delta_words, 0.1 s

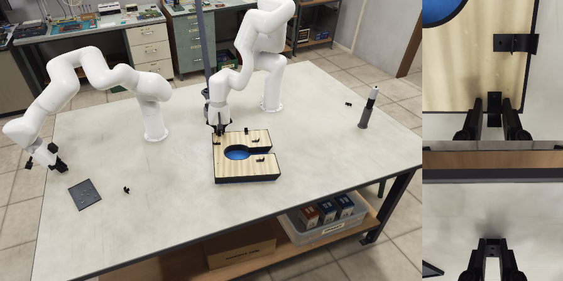R -735 890 929, 31 94 10, -31 0 95, 16. L -7 858 1109, 0 100 0, -100 0 -4, 24. Camera 923, -4 64 77, 100 6 0

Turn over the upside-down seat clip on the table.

R right 2 up 13 tipnear 2 ccw 5 tipleft 4 close 7 L right 1 up 20 away 1 tipaway 0 close 1
